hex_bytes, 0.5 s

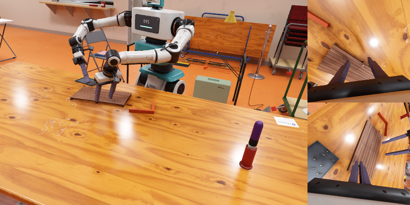R -369 510 1280, 38 79 -48, 6 -54 -84, 6. L -232 520 1081, -24 93 28, -76 0 -65, 71. Base. Camera 570, 3 44 90, 100 -7 0

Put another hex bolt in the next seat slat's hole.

8D0A3E99B5EE9FBCCAFF9800800800800800800726800800800
